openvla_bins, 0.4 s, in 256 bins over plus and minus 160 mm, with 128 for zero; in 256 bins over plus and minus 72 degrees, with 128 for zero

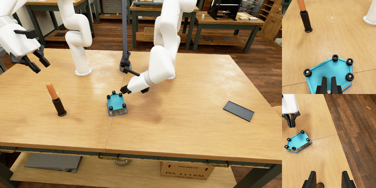R -400 -118 612, 54 75 39, -33 61 -72, 40. L -84 -24 836, -79 33 52, 24 -62 75, 6. Camera 1427, 1 -77 -64

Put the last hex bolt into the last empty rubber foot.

128 128 128 128 128 128 116 77 127 159 135 108 151 12
